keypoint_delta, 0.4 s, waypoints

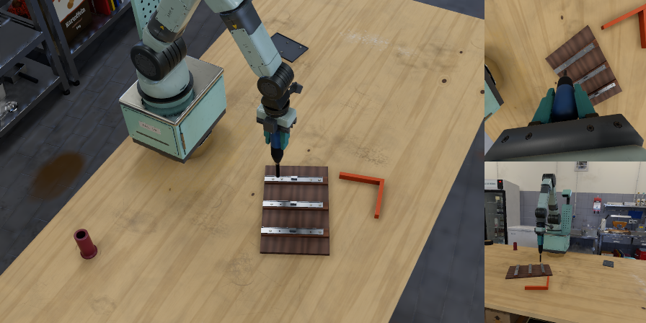R 17 1258 1118, 0 100 0, 87 0 -49, 36. Camera 1465, -5 77 64, 100 6 0

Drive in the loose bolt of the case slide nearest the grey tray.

R508509505509500495491499504
